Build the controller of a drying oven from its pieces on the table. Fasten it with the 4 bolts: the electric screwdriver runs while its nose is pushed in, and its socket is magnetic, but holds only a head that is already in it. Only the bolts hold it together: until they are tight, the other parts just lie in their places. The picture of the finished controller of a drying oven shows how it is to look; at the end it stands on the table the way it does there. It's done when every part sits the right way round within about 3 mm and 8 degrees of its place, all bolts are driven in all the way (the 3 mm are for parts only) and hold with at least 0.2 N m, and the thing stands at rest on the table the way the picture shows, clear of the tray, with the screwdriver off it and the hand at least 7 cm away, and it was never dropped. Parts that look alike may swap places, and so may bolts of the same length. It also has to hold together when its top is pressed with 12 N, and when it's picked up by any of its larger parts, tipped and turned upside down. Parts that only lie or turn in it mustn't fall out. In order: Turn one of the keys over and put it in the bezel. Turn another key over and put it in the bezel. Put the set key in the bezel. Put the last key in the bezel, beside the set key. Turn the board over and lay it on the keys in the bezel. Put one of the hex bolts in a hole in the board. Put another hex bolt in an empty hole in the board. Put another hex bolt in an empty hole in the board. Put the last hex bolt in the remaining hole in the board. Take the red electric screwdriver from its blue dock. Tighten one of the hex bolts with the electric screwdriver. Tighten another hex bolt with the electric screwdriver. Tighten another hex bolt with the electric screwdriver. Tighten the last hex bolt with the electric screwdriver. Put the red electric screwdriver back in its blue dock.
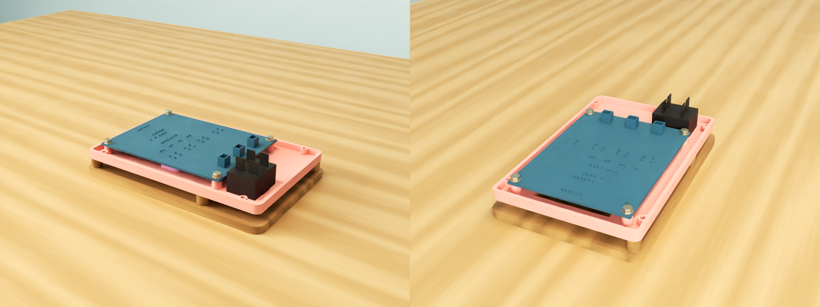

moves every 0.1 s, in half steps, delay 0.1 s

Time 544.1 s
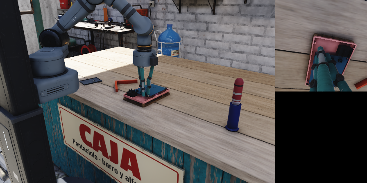C523 R506611501500600500402500479017e459502507

R501502499
R501502499
R501502496
hold
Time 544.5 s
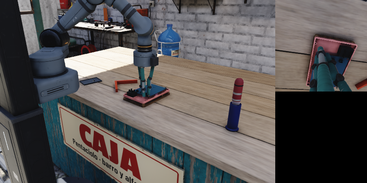C523 R507611501500600500402500479017e460502507

hold
hold
R500498500
R501492501
